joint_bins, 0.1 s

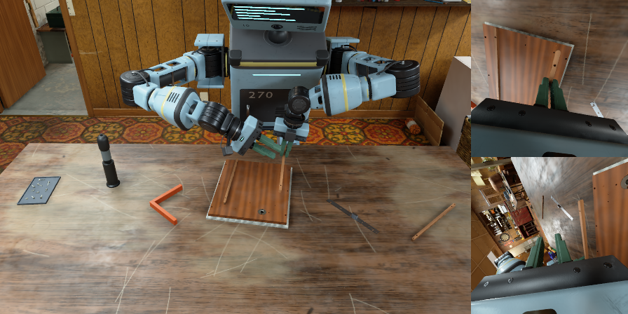R joints 121 46 -94 109 -56 32 56, 514 -28 986, 10 87 -49, -16 -47 -87, 23. L joints 132 23 -105 123 -84 67 -91, 363 24 881, -5 -15 -99, 14 98 -15, 6. Torso joints 370. Base. Camera 1426 -128 1587, -83 -1 -56, -2 100 0

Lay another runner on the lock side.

128 128 128 128 128 128 128 52 126 119 122 126 121 131 136 0 128 128 128 128
